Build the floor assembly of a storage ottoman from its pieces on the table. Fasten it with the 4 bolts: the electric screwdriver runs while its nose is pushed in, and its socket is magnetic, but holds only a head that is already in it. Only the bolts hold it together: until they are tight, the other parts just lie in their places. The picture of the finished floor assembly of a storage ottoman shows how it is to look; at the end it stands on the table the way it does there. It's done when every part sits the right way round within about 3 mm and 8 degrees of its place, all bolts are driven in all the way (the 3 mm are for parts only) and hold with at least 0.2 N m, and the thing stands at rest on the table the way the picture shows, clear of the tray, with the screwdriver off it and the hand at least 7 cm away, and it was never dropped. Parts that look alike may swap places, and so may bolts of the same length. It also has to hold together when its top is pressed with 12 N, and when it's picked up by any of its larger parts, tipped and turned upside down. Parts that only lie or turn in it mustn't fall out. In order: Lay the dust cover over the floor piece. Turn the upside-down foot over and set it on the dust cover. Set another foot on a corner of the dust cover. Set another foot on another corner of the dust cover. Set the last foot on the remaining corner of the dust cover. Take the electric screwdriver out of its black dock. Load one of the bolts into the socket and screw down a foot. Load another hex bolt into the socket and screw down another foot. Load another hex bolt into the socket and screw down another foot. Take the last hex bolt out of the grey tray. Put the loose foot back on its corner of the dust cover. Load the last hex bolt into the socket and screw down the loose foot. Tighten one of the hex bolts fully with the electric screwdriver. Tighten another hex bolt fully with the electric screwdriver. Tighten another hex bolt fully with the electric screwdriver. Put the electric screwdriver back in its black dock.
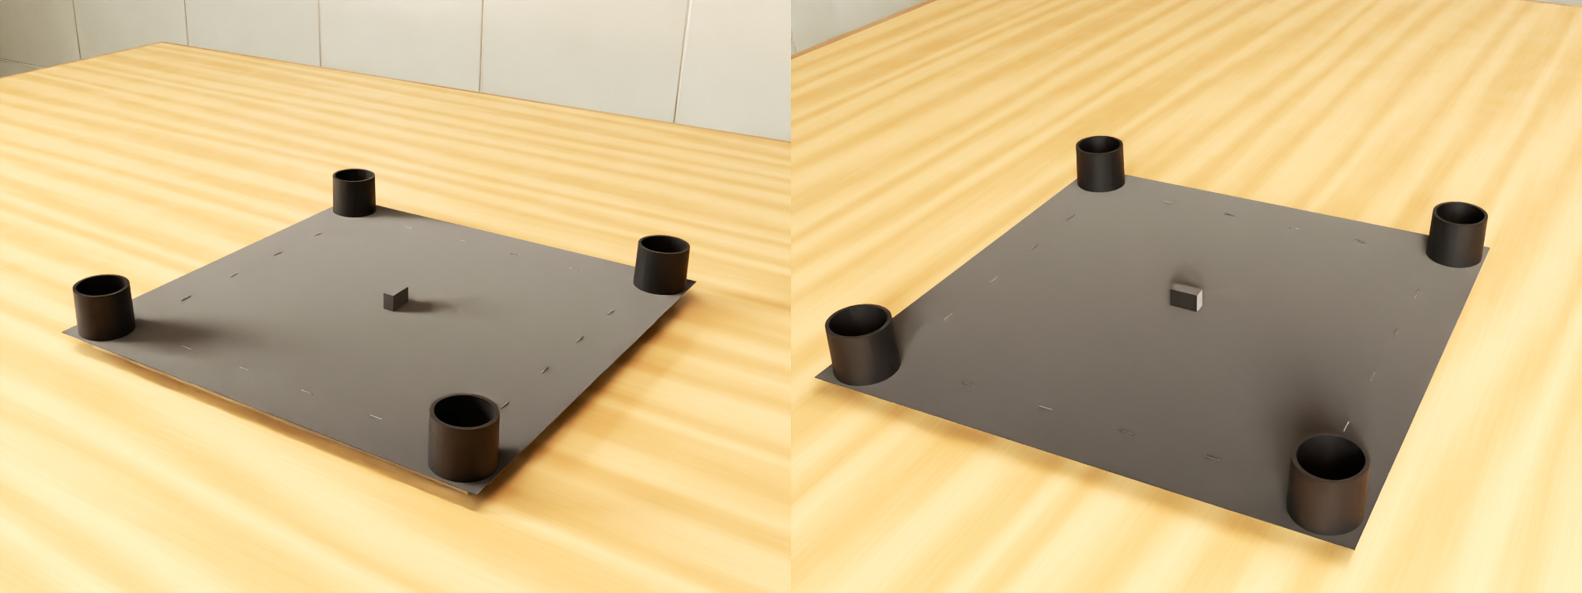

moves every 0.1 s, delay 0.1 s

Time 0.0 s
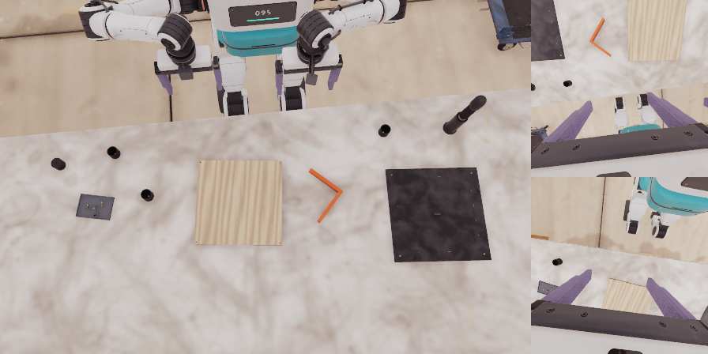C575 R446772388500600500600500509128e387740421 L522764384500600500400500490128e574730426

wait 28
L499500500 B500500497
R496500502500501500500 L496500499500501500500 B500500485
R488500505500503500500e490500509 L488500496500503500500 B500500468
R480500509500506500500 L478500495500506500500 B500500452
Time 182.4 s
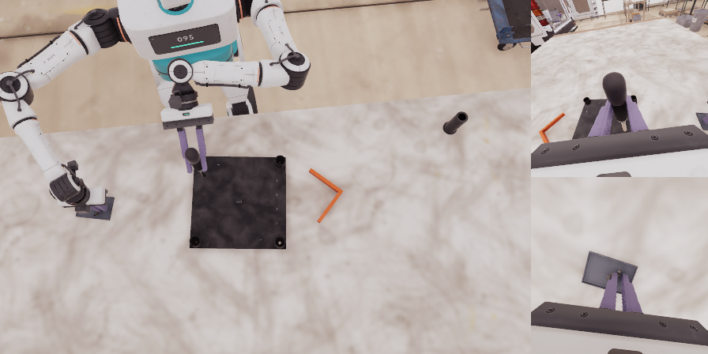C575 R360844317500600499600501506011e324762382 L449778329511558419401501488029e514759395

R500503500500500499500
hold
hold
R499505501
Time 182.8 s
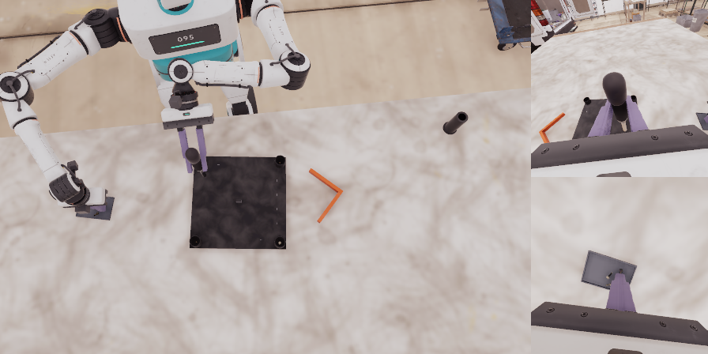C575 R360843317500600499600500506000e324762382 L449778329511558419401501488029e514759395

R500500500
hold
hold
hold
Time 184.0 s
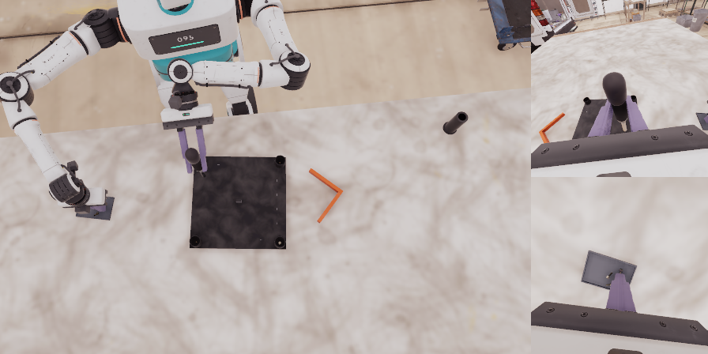C575 R360843317500600500600500506000e324762382 L449778329511558419401501488029e514758395

hold
hold
hold
hold
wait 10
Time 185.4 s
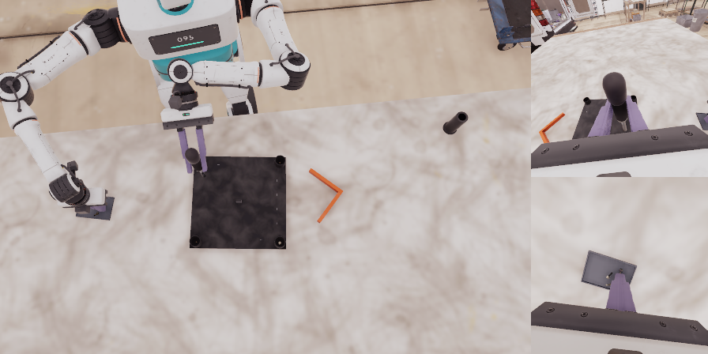C575 R360843317500600500600500506000e324762382 L449778329511558419401501488029e514759395

hold
hold
hold
hold
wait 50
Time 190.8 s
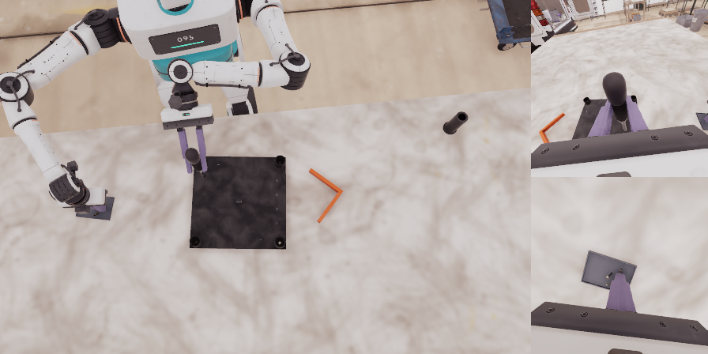C575 R360843317500600500600500506000e324762382 L449778329511558419401501488029e514759395

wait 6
R500501500500500500514
R500498499500500500506
R500494498500500500511
R500490495
R500489494
R501493495
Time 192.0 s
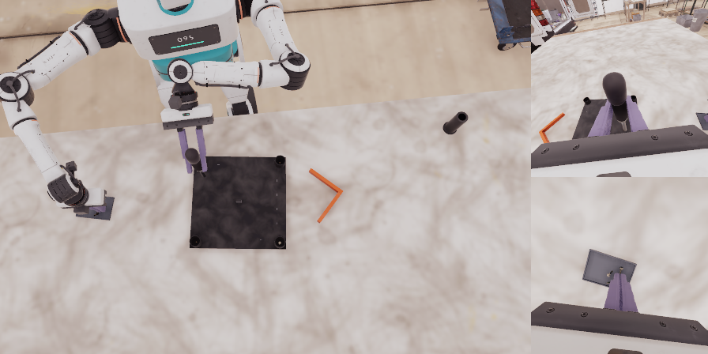C575 R360841316500600500600500506002e325761381 L449778329511558419401501488029e514759395

hold
hold
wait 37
R499500501
R499502504500502500500
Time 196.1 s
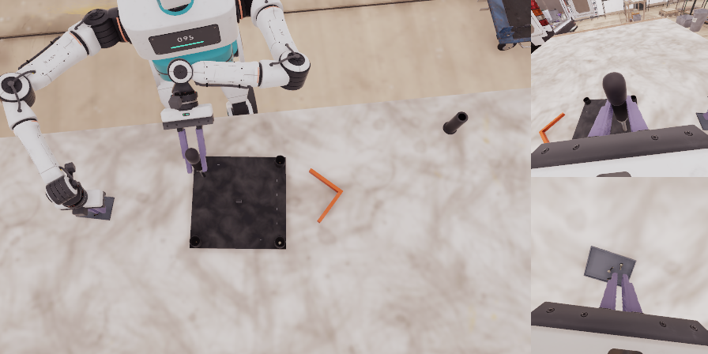C575 R360839315500600500600500506011e326761381 L449779329511558419401501488029e514759395

R499505508500503500503
R499509508500503500500
R498511506500503500500
R499510503
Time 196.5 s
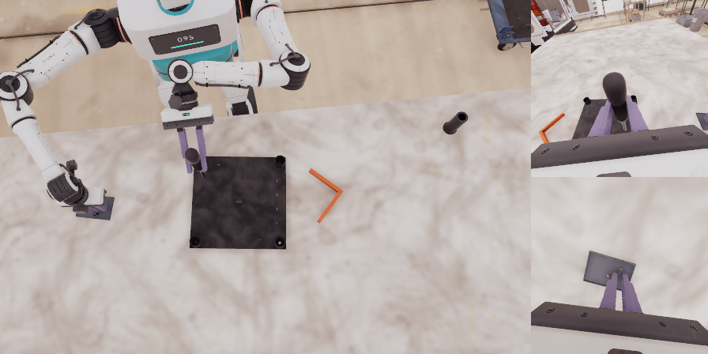C575 R360841317500600500600500502012e324761382 L449778329511558419401501488029e514759395

R500506501500500500496
R500504501
hold
hold
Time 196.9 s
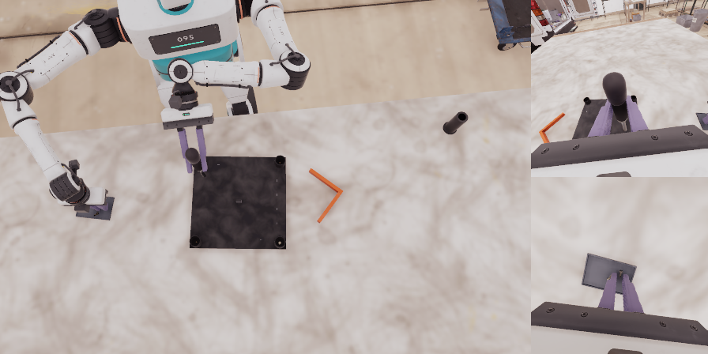C575 R360844318500600499600500501010e323762382 L449778329511558419401501488029e514759395

R499503501500500500490
R500500500500500500500
hold
hold
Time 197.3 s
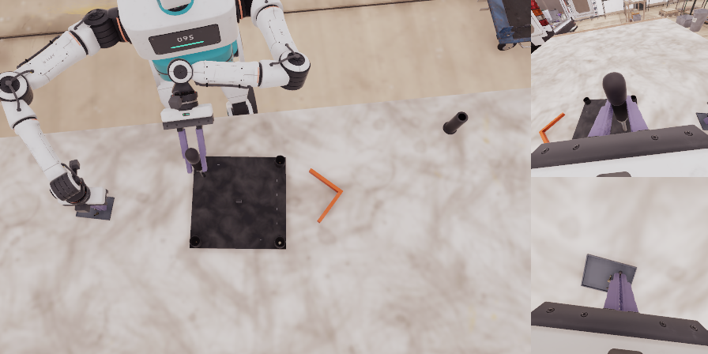C575 R360844318500600500600500501003e323763382 L449779329511558419401501488029e514759395

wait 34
R500499500
R500494500
R501486501500501499500
R506475502502504497500
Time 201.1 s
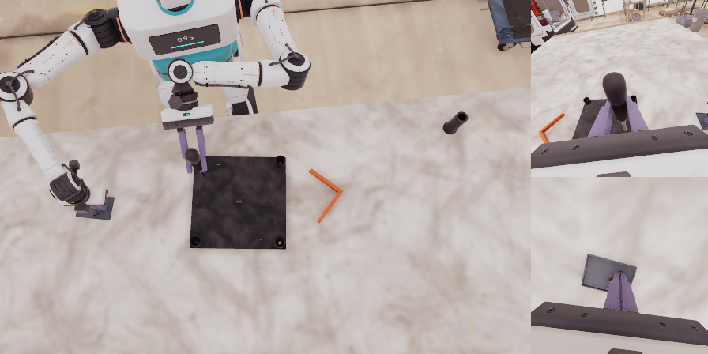C575 R360843318500600500600500501003e323762383 L449779329511558419401501488029e514759395

R513469504504507493500
R526472507507514487500e503493499
R536480509510519482500
R541487509511521480500
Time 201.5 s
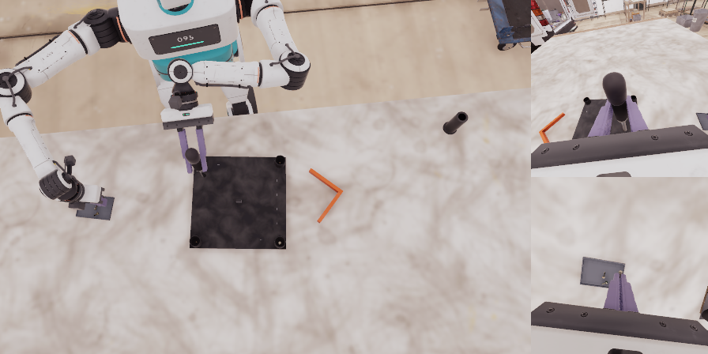C575 R366832320512599505599489488003e323759383 L449778329511558419401501488029e514758395

R541493510511521480500
R541495509512521480500
R540495509513521480500
R540495509515520480500e495511502
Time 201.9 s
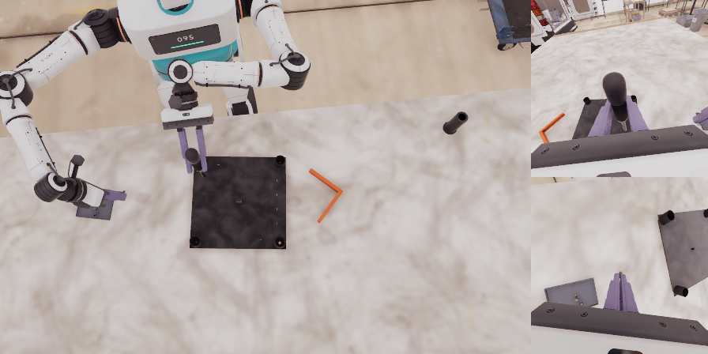C575 R384828324543590512583467455003e322763383 L449778329511558419401501488029e514758395

R540495509517518480500
R540495508518517480500
R540494508519516480500
R539493509521514481500
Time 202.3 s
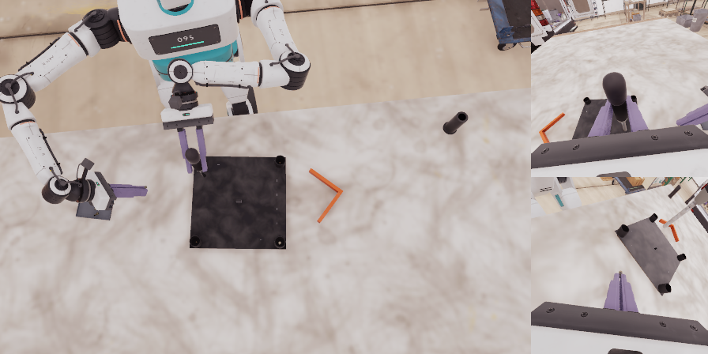C575 R402826327571569516554462425003e321769383 L449779329511558419401501488029e514759395

R539493509522513481500
R541493509522512481500e504517496
R543493509522511482500
R548494508520510484500
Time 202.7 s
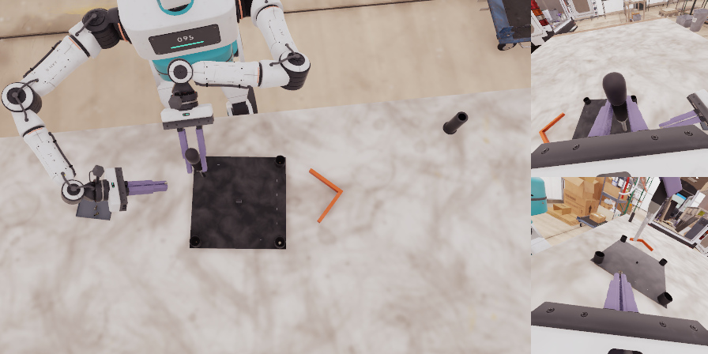C575 R419823331590540518528478407003e322777382 L449778329511558419401501488029e514758395

R550496508517509486500
R546496507511506490500
R538497506505503494500e514508490
R527498504502501498500
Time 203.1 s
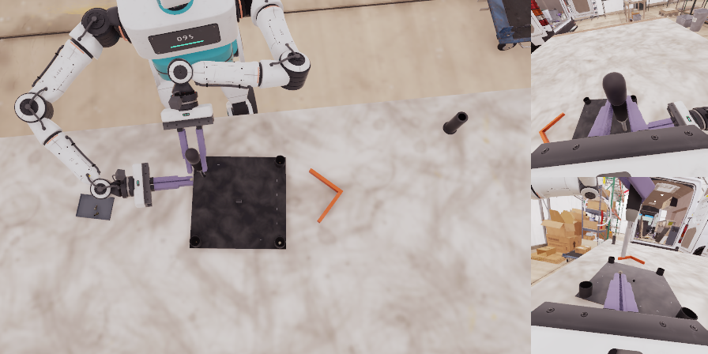C575 R442821335598515513514499401003e329786377 L449779329511558419401501488029e514759395

R516499502
R507499501
hold
hold
